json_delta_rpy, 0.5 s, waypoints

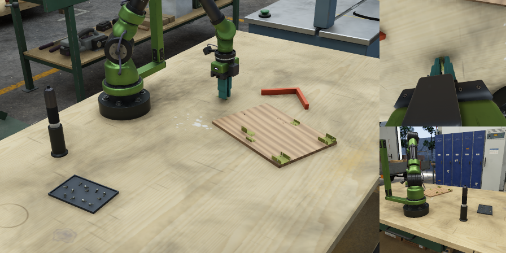R 234 243 781, 0 0 -100, -6 -100 0, 12. Camera 1064 -1059 1503, -53 70 -48, 80 59 -2

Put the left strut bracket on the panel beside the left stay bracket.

{"arm": {"position": {"x": 0.2, "y": 0.0, "z": -7.3}, "rotation": {"roll": 0.1, "pitch": -0.1, "yaw": 0.1}}}
